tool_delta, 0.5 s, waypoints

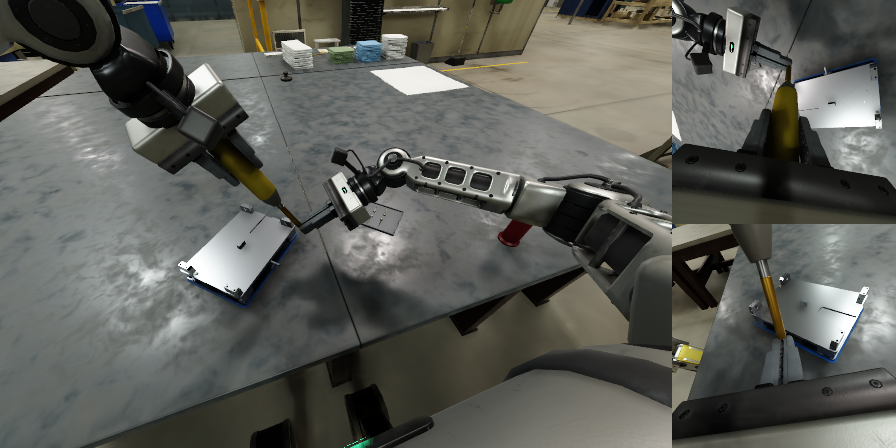R -62 353 325, -83 47 -28, -32 0 95, 2. L -139 197 298, 25 89 39, -79 41 -45, 34. Base. Head -18 47. Camera 457, 0 73 68, 100 0 0

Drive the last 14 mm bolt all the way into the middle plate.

R500500500500500500515 L500500500500500500466 B500500500 E500500
